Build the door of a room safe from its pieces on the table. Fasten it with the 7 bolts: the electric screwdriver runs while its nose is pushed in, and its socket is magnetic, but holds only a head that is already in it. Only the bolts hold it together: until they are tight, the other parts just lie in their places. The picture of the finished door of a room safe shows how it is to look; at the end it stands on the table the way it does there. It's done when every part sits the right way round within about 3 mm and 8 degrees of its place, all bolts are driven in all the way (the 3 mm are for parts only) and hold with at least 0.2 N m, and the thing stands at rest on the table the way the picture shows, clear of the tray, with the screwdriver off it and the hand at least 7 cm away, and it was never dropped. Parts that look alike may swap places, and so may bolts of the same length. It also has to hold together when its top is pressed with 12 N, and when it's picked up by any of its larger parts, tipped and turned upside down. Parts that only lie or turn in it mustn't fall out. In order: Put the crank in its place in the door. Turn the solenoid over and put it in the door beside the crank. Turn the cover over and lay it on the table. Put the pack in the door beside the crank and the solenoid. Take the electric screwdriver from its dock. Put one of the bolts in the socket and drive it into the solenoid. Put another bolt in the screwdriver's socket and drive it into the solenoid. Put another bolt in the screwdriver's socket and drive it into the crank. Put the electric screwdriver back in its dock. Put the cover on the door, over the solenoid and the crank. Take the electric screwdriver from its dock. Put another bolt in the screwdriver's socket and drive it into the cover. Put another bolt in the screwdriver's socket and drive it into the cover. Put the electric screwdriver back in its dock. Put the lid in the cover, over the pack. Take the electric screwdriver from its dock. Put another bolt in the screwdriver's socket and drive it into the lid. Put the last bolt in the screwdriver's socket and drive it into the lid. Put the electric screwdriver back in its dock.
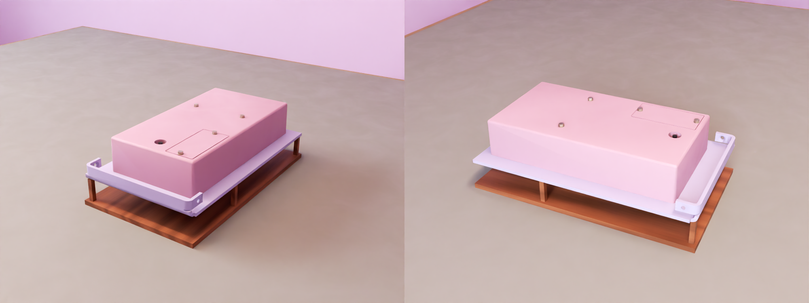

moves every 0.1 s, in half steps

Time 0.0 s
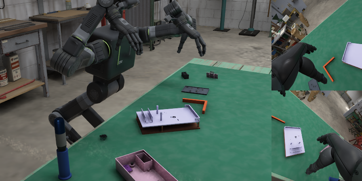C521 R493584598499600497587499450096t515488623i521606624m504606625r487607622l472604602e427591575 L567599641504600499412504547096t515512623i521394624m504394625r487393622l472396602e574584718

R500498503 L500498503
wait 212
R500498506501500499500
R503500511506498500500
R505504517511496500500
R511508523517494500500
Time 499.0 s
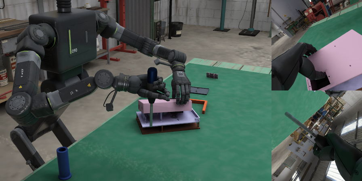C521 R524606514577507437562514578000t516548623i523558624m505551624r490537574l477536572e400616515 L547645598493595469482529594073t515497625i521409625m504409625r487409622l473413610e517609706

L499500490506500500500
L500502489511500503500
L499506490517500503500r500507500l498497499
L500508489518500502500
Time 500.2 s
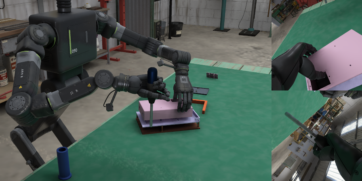C521 R524606513577507437562514578000t516548623i523558624m505551624r490537574l477536572e400616515 L548649595489599495481503598073t516497625i521409625m504409625r487409622l472413610e522606692

L498496504
hold
Lt501452490
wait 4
Li501528498
hold
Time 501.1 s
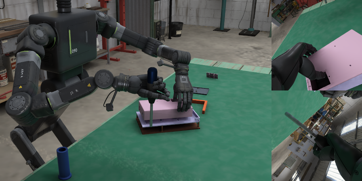C521 R524606513577507437562514578000t516548623i523558624m505551624r490537574l477536572e400616515 L548649595489599495481503598073t515497625i521409625m504409625r487409622l472412610e522606692

hold
Lm501513499
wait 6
Li499528498
hold
Lr501507500
Lm500514499
hold
Lr500507500
hold
hold
hold
hold
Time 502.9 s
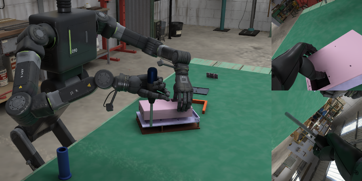C521 R524606513577507437562514578000t516548623i523558624m505551624r490537574l477536572e400616515 L548649595489599495481503598073t515497625i522409626m505409625r488409622l472412610e522606692

hold
Lt502452491
L499500501l500499500
L499504501500502497500
L499508501t502452490
L499508501500502497500l501501500
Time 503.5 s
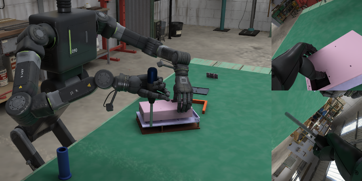C521 R524606513577507437562514578000t516548623i523558624m505551624r490537574l477536572e400616515 L548650595490599495482503598073t515497625i522409626m505409625r488409622l472411609e522606692

L499508501m499513499
L497508500l500502500
L497510500t503452490
L499510501l499502501
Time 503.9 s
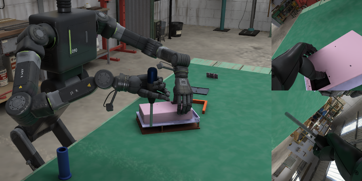C521 R524606513577507437562514578000t516548623i523558624m505551624r490537574l477536572e400616515 L548653595490599495483503598073t515497625i521409626m504409625r488409621l472412609e521607692

L499510501l500503501
L497508500l500502501
L497504500l501500500
L499496501t502452490
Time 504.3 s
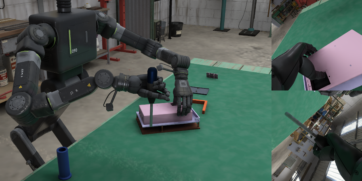C521 R524606514578507437562514578000t516548623i523558624m505551624r490537574l477536572e400616515 L548654595491599495483504598073t516497625i521409626m504409625r488409621l472412610e521608692

Ll500499500
Rt500506498i499498500 Lt502452488i499529496m501516498r500507500
Rr500502493
hold
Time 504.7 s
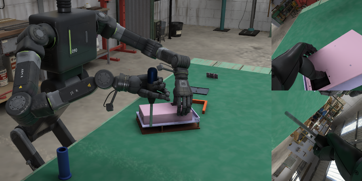C521 R524606514578507437562514578000t516549622i523559625m505549624r490537572l478536570e400616515 L548654595490599495483503598069t516495625i521411626m504410626r488410622l473412610e521608692

Ri500497499m500498499 Lm500515498
Rt500504498
Ri500496499 L499498501t502457491i499526497m500513498r500506500
Lt500479499i500512500m500506500r500503500
Lt500501500i500499500m501500500r500499500
Lm500499500
Lt500501500i500498500m500498500r500498500l500498499
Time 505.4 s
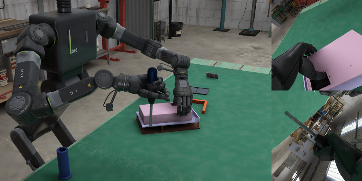C521 R524606513577507437562514578000t516549622i523558625m505549624r491537572l478536570e400616515 L548654595490599495483504598073t516497625i521410625m504410626r487410622l473412610e521608692

Lt500501500i500498500m500498500r500497500l500497499
Lt500502500i500496500m500496500r500496500l500495498
Lt500508499i500493500m500493500r500493500l500492497
Lt500505500i500495500m500495500r500496500l499492497
Lt499502500i500499500m500499500r500499500l499494498
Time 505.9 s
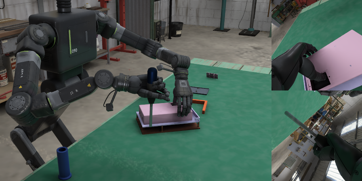C521 R524606513577507437562514578000t516549622i523558625m505549624r491537572l478536570e400616515 L548654595490599495483503598085t516503624i521403625m504403626r487403622l473408608e521608692

Lt499498501i500503500m500502500
Lt500497500
L499498501499500499500t500498500r500501500
L499496501
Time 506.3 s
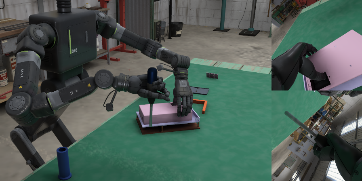C521 R524606513577507437562514578000t516549622i523558625m505549624r491537572l478536570e400616515 L548654595491599495483504598082t515502624i521405625m504404626r487404622l472404606e521608692

L500494503t500501500i500498500m500499500r500499500l500499499
L500492503
L501492501
L500492500t500502500i500498500m500498500r500498500l500498499
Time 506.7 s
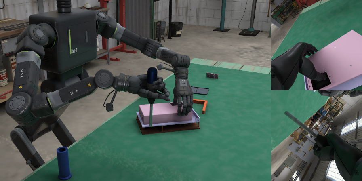C521 R524606514578507437562514578000t516549622i523558625m505549624r491537572l478536570e400616515 L548653595491599494483504598084t515503624i521403625m504403626r487403622l473403606e521608692

L497492500
L497492500
hold
hold
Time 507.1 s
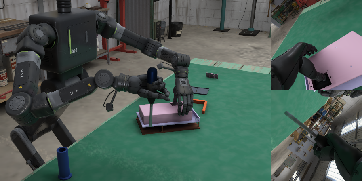C521 R524606513577507437562514578000t516549622i523558625m505549624r491537572l478536570e400616515 L548653595491599494483504598088t515504624i521401625m504402626r487402622l473402605e521607692

hold
hold
hold
hold
Rt500504499
hold
hold
Ri499496498
hold
hold
hold
Rt501505498
hold
hold
hold
hold
hold
hold
Rt500504498
hold
hold
Ri500497499
hold
hold
hold
hold
hold
hold
Ri499497499
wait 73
L500498503t500504500i500496500m500496500r500496500l499497499
L504500502t500508499i500493499m500492500r500493500l499494497
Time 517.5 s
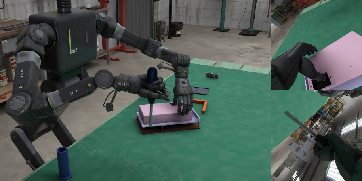C521 R524606513577507437562514578000t516549622i523558624m505549624r491537572l478536570e400616515 L548653595491599494483504598090t515505624i521400625m504401626r487401622l472401605e521607692

L510500502r500493500
L514500500r500495500
L517500503
L517500506
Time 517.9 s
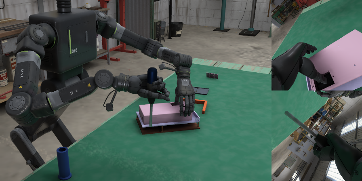C521 R524606513577507437562514578000t516549622i523558624m505549624r491537572l478536570e400616515 L551653595491599494483504598096t515512623i522395624m504394626r487393622l472398604e522607691

L517500509
L515500507
L517502506
L514502506
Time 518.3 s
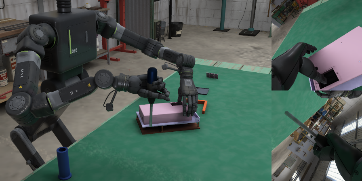C521 R524606514578507437562514578000t516549622i523558624m505549624r491537572l478536570e400616515 L554654596491599494483504598096t515512623i522395624m504394626r487393622l472398604e522607690

L511502506
hold
hold
hold
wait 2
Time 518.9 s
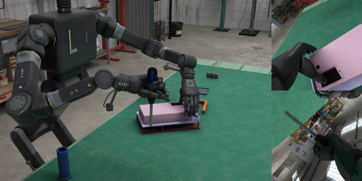C521 R524606513577507437562514578000t516549622i523558624m505549624r491537572l478536570e400616515 L556654597491599494483504598096t515512623i522395624m504394626r487393622l472398604e522607690

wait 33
L500496503
L501496504
hold
L500498506
L500498506
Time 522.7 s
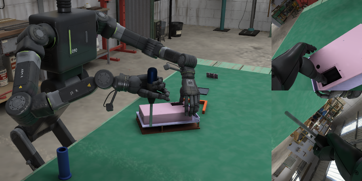C521 R524606513577507437562514578000t516549622i523558624m505549624r491537572l478536570e400616515 L556654597491599494483504598096t515512623i522395624m504394626r487393622l472398604e522607690

L500500506
L500498506
L501498507
hold
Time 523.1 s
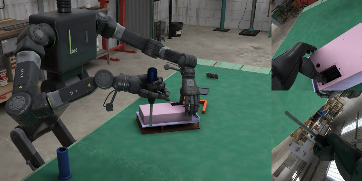C521 R524606513578507437562514578000t516549622i523558624m505549624r491537572l478536570e400616515 L557654598491599494483504598096t515512623i522395624m504394626r487393622l472398604e522607691

L501498504
Rt500505498i500497499 L499498501
hold
hold
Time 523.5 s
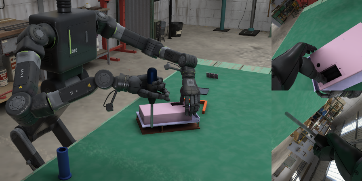C521 R524606513578507437562514578000t517550622i524559624m505548623r491537570l478536568e400616515 L557654598491599494483504598096t515512623i522395624m504394626r487393622l472398604e522607691

Rr500502494l501503492
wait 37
Rt501504499
hold
hold
hold
hold
hold
hold
hold
hold
hold
Rt500505498
hold
hold
L496496498
L494496497
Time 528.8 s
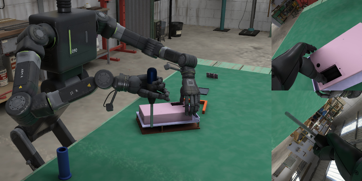C521 R524606514578507437562514578000t517550622i524559624m505548623r491537570l478536567e400616515 L557654598491599494483504598096t515512623i522395624m504394626r487393622l472398604e522607691

L494496494
L496498496
hold
L497498500
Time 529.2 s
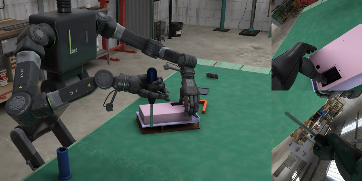C521 R524606513578507437562514578000t517550622i524559624m505548623r491537570l478536567e400616515 L556654597491599494483504598096t515512623i522395624m504394626r487393622l472398604e522607690

hold
hold
hold
hold
hold
hold
hold
hold
Rt501505498
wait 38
L499496501
L499486501
L497472503
L497450503500498497500
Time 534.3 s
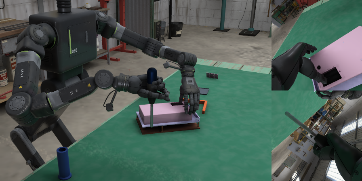C521 R524606513578507437562514578000t517550622i524559624m505548623r491537570l478536567e400616515 L556651597491599494483504598096t515512623i522395624m504394626r487393622l472398604e522606691

L496434501502496496500
L499418501502488490500
L499412501503482486500
L497428503503484486500
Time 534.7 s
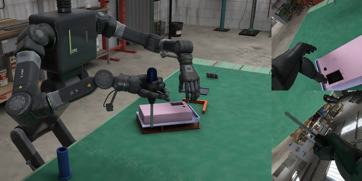C521 R524606514578507437562514578000t517550622i524559624m505548623r491537570l478536567e400616515 L556636597499600496474504597096t515512623i522395624m504394626r487393622l472398604e524601693

L494452503502490490500
L494476503
L497488503501498499500
hold
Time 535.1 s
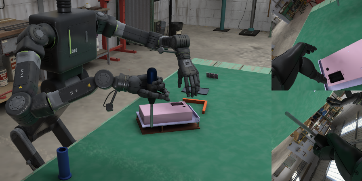C521 R524606514578507437562514578000t517550622i524559624m505548623r491537569l478536567e400616515 L556631598502600497471504596096t515512623i522395624m504394626r487393622l472398604e525598694

hold
hold
hold
B499502500
Ri499497500 B494512500
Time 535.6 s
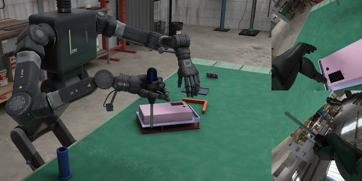C521 R524607514578507437562514578000t517550622i524559624m505548623r491537569l478536567e400616515 L556631598502600497471503596096t515512623i522395624m504394626r487393622l472398604e525598694

B487526500
B481538500
Ri499496499r499502494 B478544501
B478543501
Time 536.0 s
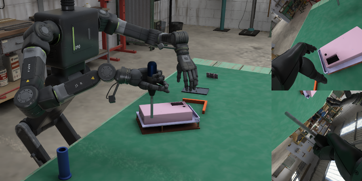C521 R525606535578507438561515578000t517551622i523560625m505548623r491537569l478536567e401616532 L557631619502600496471504596096t515512623i522395624m504394626r487393622l472398604e526598712

B482536500
B488524500
B495510500
hold
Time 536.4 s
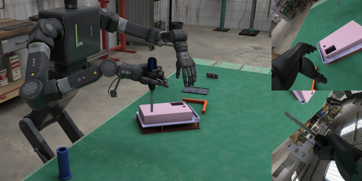C521 R525606544577507437562515577000t517551622i523559625m505548623r490537569l478536567e401616545 L557631628502600496471504596096t515512623i522395624m504394626r487393622l472398604e527598723

hold
hold
hold
hold
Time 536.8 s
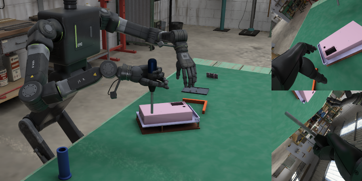C521 R525606543578507437561514578000t517551622i523559625m505548623r490537569l478536567e402616544 L557631627502600497471503596096t515512623i522395624m504394626r487393622l472398604e527598723

hold
hold
hold
hold
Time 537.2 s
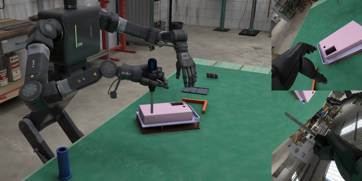C521 R525606543578507437561514578000t517551622i523559625m505548623r490537569l478536567e402616544 L557631627502600497471504596096t515512623i522395624m504394626r487393622l472398604e527598724

hold
hold
hold
hold
hold
hold
hold
Rt500504498
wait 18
Re497480486
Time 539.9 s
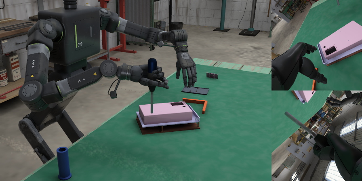C521 R525606543578507437561514578000t517550622i523559625m505548623r490537569l478536567e402616544 L557631627502600497471504596096t515512623i522395624m504394626r487393622l472398604e527598723

Re495462474
Re492450469
Re494450470
Re495452474
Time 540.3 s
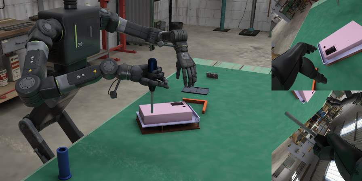C521 R525606543577507437562514577000t517550622i523559625m505548623r490537569l478536567e401608540 L557631627502600497471504596096t515512623i522395624m504394626r487393622l472398604e527598723

Re498464483
hold
hold
Rt500503499
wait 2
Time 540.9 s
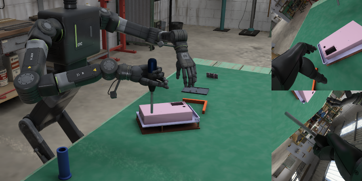C521 R525606543578507437561514578000t516550622i523559625m505548623r490537569l478536567e400604538 L557631627502600497471504596096t515512623i522395624m504394626r487393622l472398604e527598724

Rt500504498i499496498
R494496500
R487492495
R472486485501504501500
R451480469501508501500
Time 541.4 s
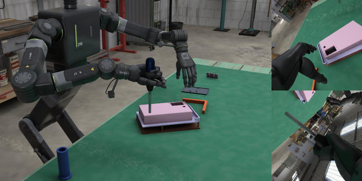C521 R522605541577507436563514577000t516550622i523559624m505548623r490537569l478536567e398603537 L557631627502600497471504596096t515512623i522395624m504394626r487393622l472398604e527598724

R432476457501510501500t500504499
R418472449500512500500
R412470449500516500500
R409472446501518501500
